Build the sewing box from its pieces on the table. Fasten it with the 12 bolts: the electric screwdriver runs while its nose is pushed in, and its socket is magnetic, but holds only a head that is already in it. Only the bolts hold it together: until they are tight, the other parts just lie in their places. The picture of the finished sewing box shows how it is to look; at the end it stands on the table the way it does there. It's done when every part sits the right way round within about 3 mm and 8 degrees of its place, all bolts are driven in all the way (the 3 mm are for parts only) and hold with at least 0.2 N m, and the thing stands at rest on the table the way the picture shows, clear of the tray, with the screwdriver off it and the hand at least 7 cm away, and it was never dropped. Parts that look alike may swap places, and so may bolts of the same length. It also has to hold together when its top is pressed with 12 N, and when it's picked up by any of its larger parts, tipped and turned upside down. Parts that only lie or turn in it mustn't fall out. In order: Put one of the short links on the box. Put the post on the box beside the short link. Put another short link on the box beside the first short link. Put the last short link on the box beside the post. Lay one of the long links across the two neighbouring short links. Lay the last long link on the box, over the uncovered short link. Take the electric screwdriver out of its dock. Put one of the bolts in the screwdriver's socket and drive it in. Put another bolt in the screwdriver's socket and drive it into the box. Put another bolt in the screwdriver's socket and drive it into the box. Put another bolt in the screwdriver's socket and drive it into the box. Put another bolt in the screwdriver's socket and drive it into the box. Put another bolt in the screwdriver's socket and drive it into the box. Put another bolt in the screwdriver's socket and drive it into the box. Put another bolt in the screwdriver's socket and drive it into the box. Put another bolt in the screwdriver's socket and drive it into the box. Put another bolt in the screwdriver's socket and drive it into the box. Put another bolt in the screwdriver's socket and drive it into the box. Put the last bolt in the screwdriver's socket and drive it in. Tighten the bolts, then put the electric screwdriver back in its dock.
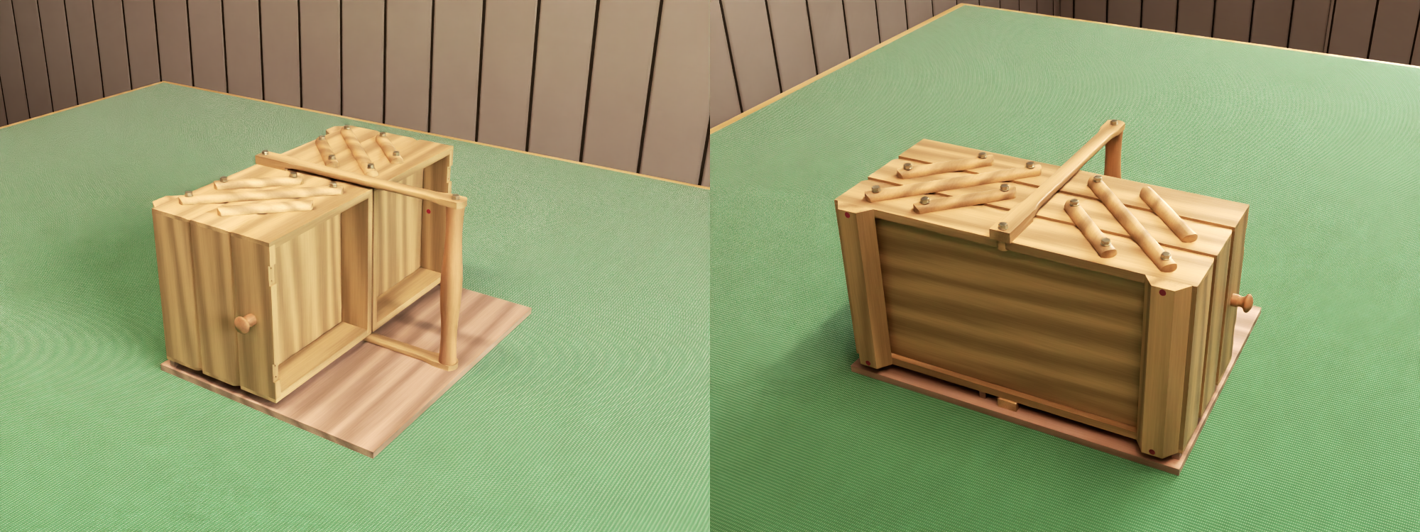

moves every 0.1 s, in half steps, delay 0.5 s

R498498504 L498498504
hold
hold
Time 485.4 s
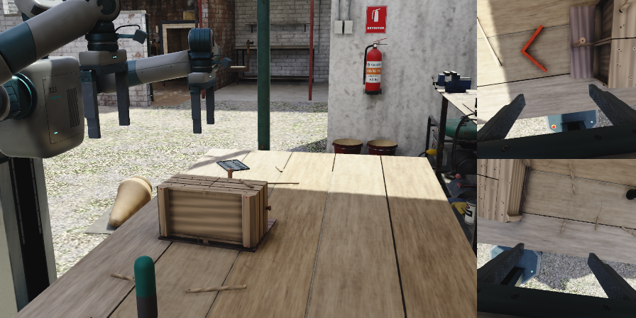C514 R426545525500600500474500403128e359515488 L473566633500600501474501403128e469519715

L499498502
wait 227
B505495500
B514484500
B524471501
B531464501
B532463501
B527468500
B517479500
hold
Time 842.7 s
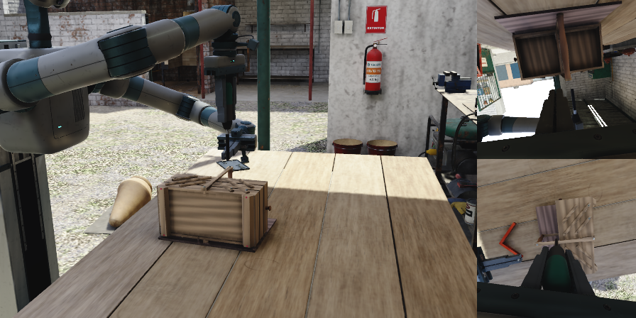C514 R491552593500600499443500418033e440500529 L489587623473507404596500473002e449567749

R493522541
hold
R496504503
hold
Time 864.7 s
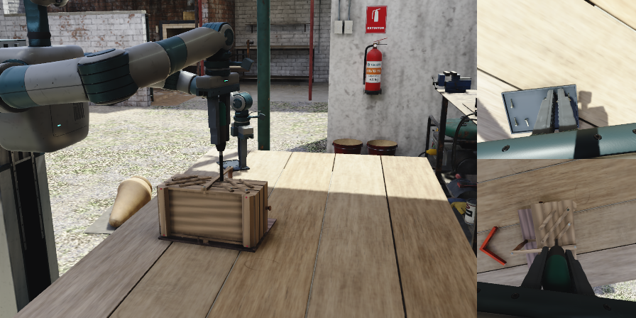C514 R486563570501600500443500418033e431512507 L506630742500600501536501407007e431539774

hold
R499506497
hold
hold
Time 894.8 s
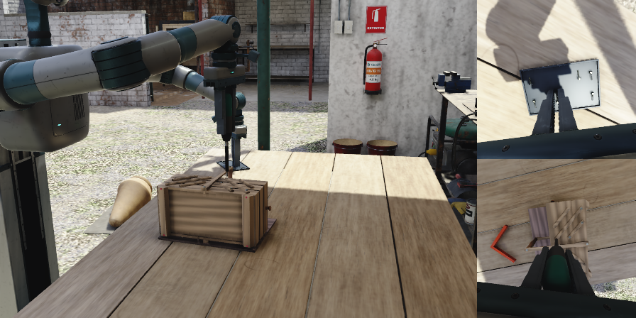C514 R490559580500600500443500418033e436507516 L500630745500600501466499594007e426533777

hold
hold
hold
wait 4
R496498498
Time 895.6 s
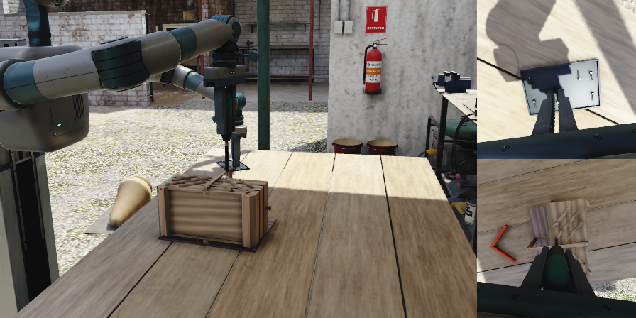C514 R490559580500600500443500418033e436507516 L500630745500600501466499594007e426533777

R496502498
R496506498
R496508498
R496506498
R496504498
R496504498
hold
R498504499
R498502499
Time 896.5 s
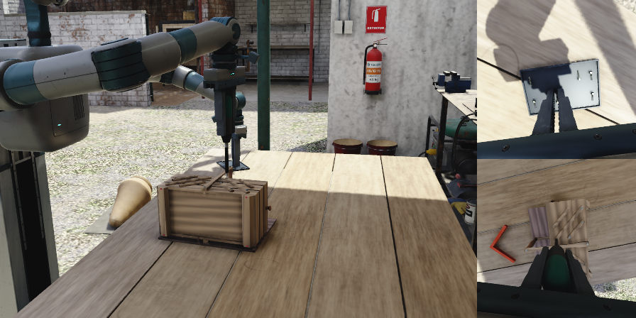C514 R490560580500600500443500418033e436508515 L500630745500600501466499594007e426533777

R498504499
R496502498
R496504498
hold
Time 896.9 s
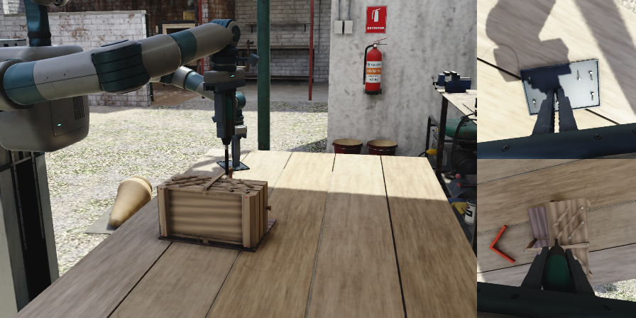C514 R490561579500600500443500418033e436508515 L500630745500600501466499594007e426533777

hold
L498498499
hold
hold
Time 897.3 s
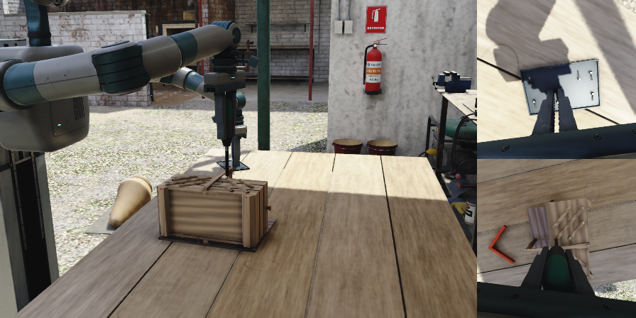C514 R490562580500600500443500418033e436509515 L500630745500600501466499594007e426533777

hold
Re505524503
hold
hold
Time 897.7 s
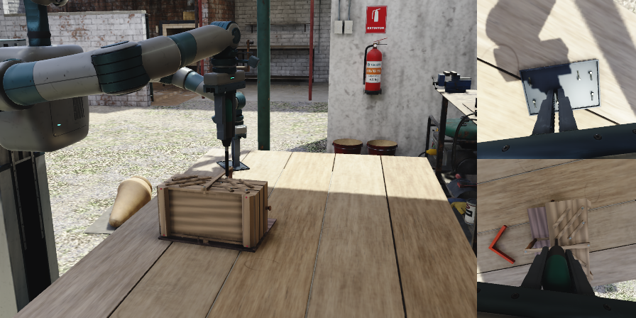C514 R490562580500600500443500418033e436509515 L499630745500600501466499594007e426533777

hold
hold
hold
hold
hold
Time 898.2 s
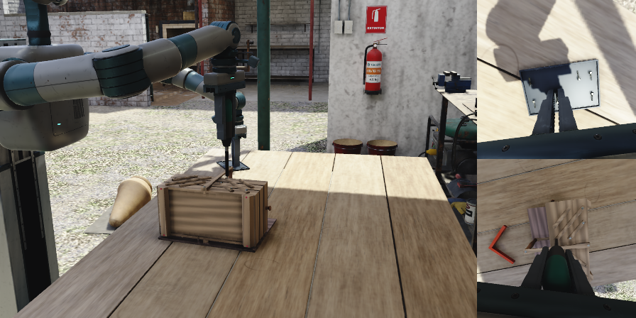C514 R490562580500600500443500418033e436511515 L499630745500600501466499594007e426532777

hold
hold
hold
R496504498
R496506498
hold
R496506498
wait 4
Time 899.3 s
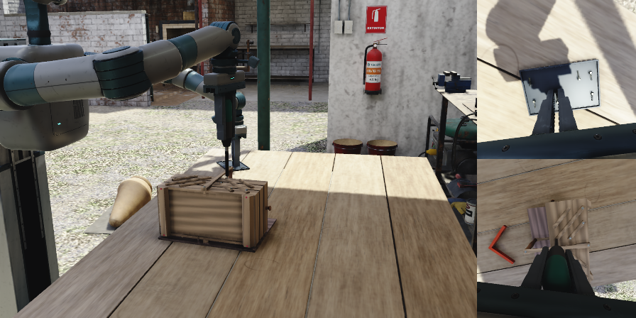C514 R490563580500600500443500418033e436512515 L499630745500600501466499594007e426532777

hold
hold
R496506498
hold
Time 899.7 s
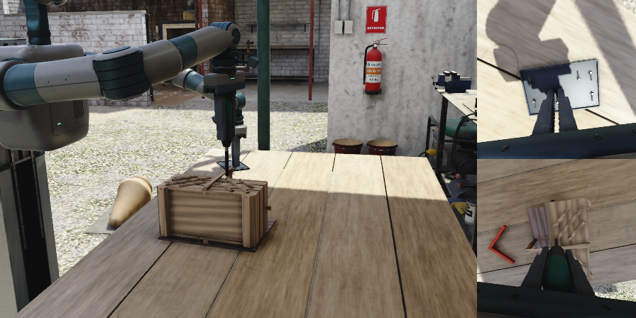C514 R490563580500600500443500418033e436512515 L499630745500600501466499594007e426532777

R496508498
hold
hold
hold
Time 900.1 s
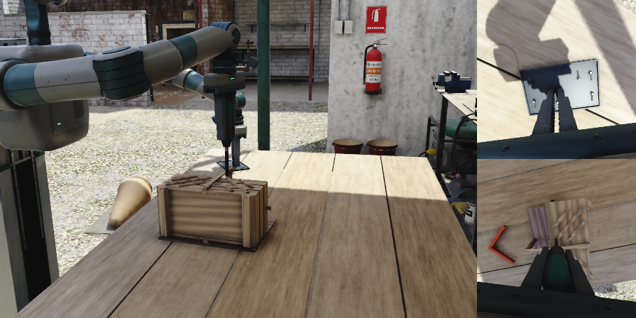C514 R490563580500600500443500418033e436512515 L499630745500600501466499594007e426532777

hold
R496508498
hold
hold
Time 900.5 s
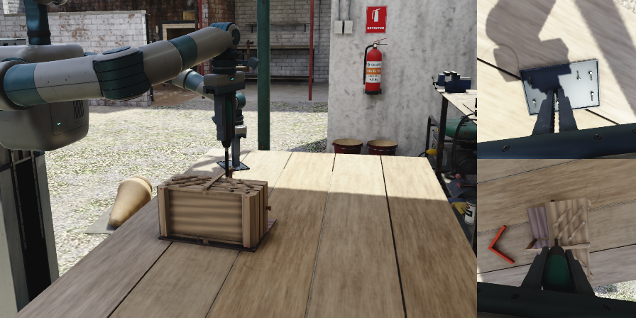C514 R490563580500600500443500418033e436512515 L499630745500600501466499594007e426532777

hold
hold
hold
R496508498
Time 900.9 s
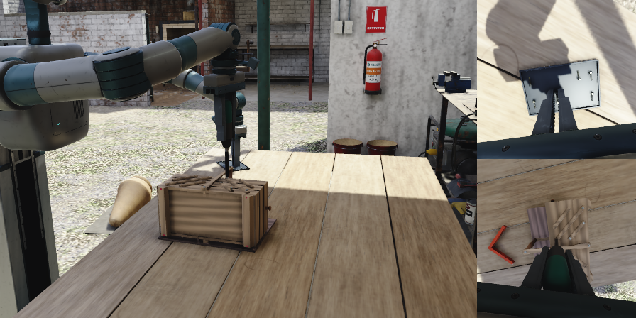C514 R490563580500600500443500418033e436512515 L499630745500600501466499594007e426532777

hold
hold
hold
hold
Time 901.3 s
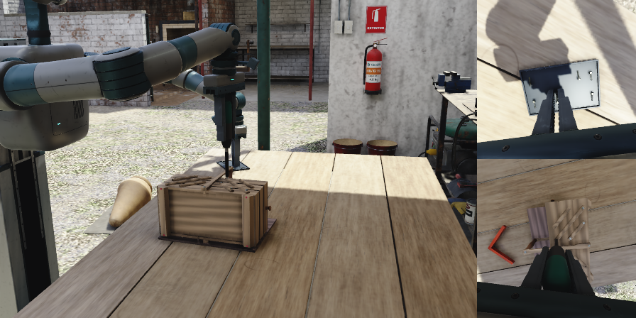C514 R490563580500600500443500418033e436512515 L499630745500600501466499594007e426532777

hold
R496508498
hold
L498498499
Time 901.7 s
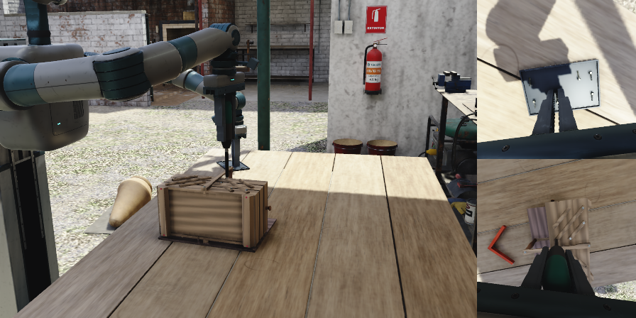C514 R490564580500600500443500418033e436512515 L499630745500600501466499594007e426532777

L498500499500500500493
hold
hold
R499508497
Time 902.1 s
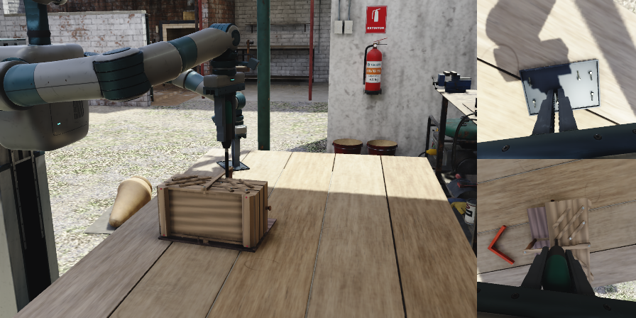C514 R490564580500600500443500418033e436512515 L499630745500600501466499594007e426532777

hold
hold
R496508498
hold
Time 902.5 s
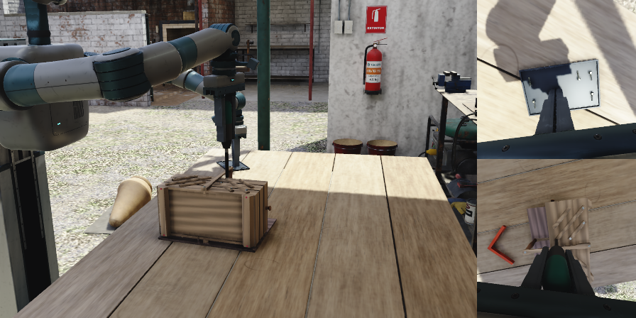C514 R490564580500600500443500418033e436512515 L499630745500600501466499594002e426532777

hold
hold
hold
hold
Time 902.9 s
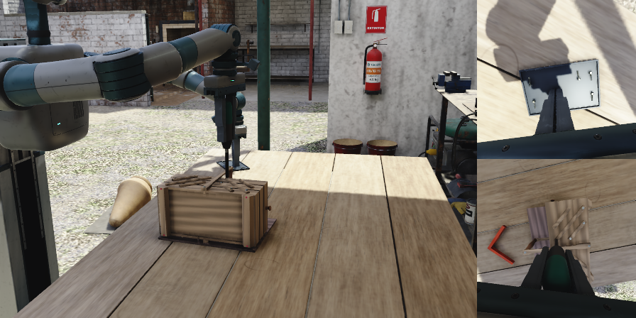C514 R490564580500600500443500418033e436512515 L499630745500600501466499594002e426532777

hold
R496508498
hold
hold
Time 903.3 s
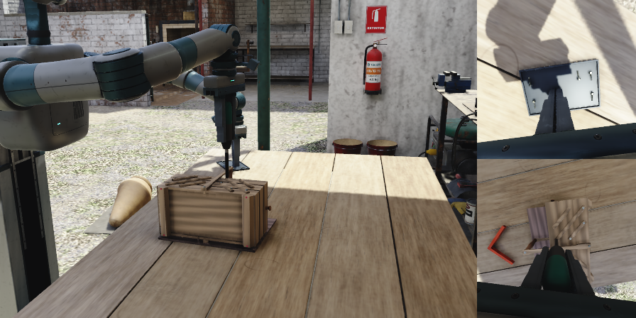C514 R490564580500600500443500418033e436512515 L499630745500600501466499594002e426532777

hold
hold
R498508499
hold
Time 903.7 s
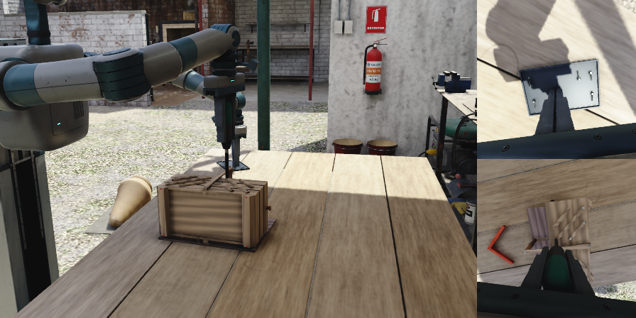C514 R490564580500600500443500418033e436513515 L499630745500600501466499594002e426532777

L499482497
L498456495499502502500
L499424479493510501500
L496398458485520504500
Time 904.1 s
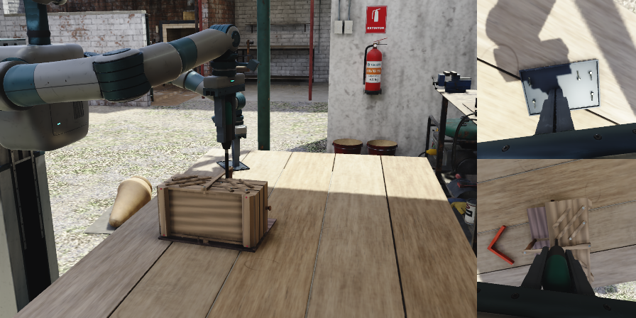C514 R490564580500600500443500418033e436513515 L499630745500600501466499594002e426532777

R497508496 L494396426473538505500
L490410393462554504500
L487432367451568501500
L483452352444576497500
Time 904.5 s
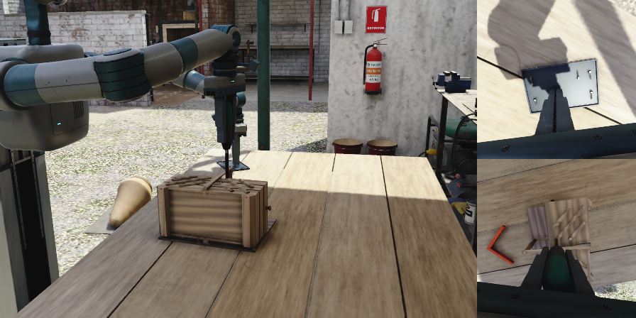C514 R490565580500600500443500418033e437513516 L500625744500600500467500594002e426531778

L482462345440578491500
L484468341436578485500
L486468340433576478500
L486466342431572473500
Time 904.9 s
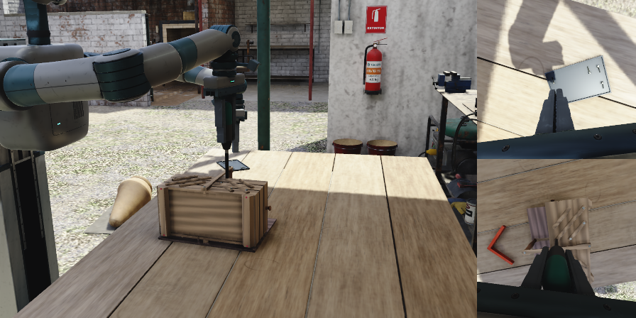C514 R490565580500600500443500418033e436513515 L498610727495598479497521598002e426529778

L483464343429568468500e535530475
L483464343430562461500
L484464341428558456500
L485466344427554453500
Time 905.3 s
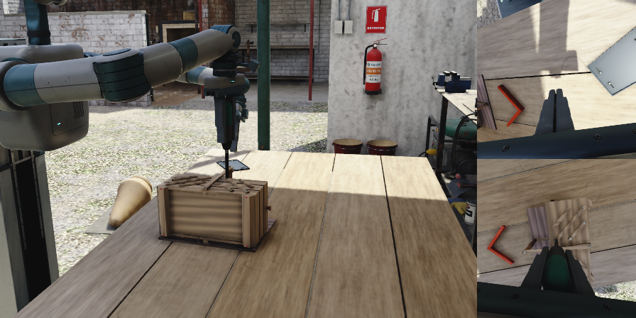C514 R490565580500600500443500418033e436513515 L496605705487588454535547581002e430531775

L487464345425548448500
L488462345424542445500e541572453
L489460348423534443500
R496506498 L488458350422530440500
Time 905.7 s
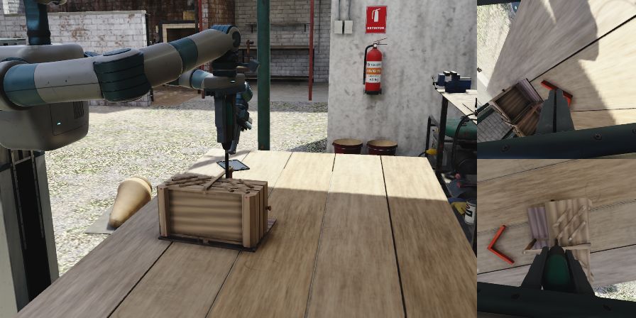C514 R490565580500600500443500418033e436513515 L493599677480565427572560534002e435536771

L487460353427522440500
R496508498 L485464357432516443500
L482472373446508456500
L481480397465504472500e519566443
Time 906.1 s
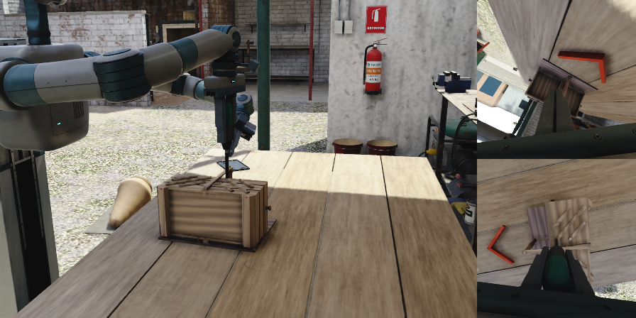C514 R490565580500600500443500418033e436513515 L491594655476541412589545496002e441547764

L485490430481502484500
L490494462
hold
hold
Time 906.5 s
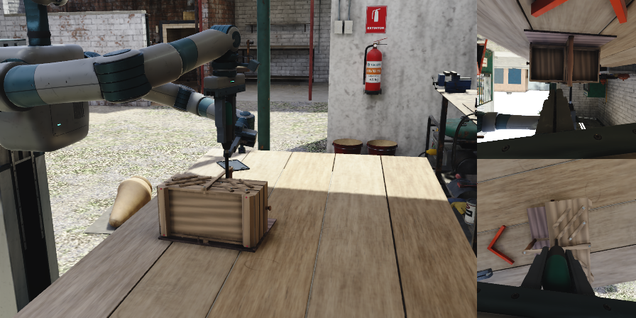C514 R490565580500600500443500418033e436513515 L489588630474511404596506474002e446563754

hold
hold
hold
L499498497
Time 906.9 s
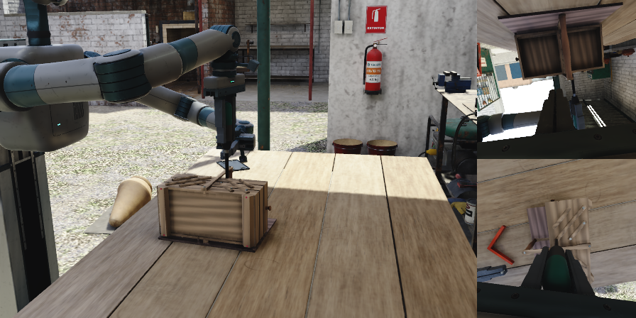C514 R490565580500600500443500418033e436513515 L488587624474507404596500474002e447568749

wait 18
R496504498
R497484496
R497460501e497460507
R495444529
R494434564
R489442601e530454577
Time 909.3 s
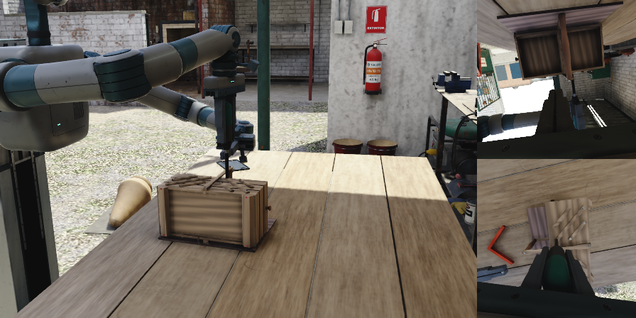C514 R490565580500600500443500418033e436513515 L488587624474507404596500473002e447568749

R489458624
R489470633
R490478635501500498500
R489476633
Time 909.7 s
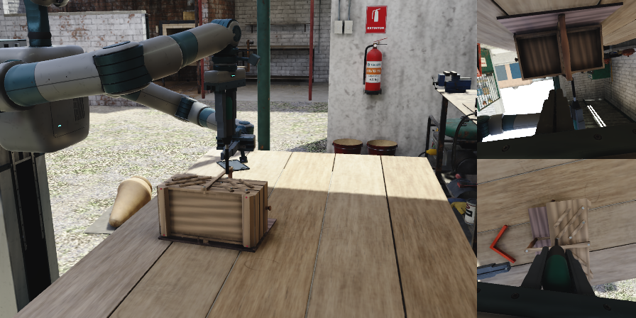C514 R490558583500600500443500418033e437506518 L488587623473507404596500473002e447569749

R489478628 L496498498
R490492604
R493512574
R496518540
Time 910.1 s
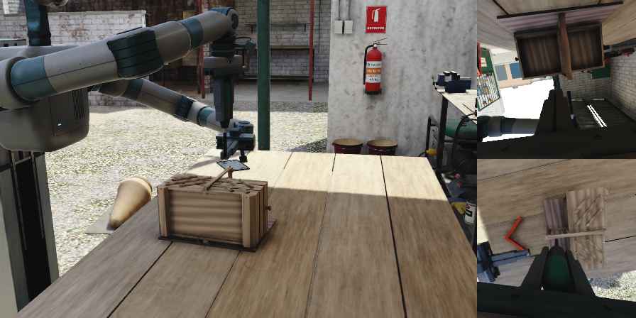C514 R489552606500600500443500418033e443501534 L488587624474507404596500473002e447568749

R497514516
hold
hold
hold
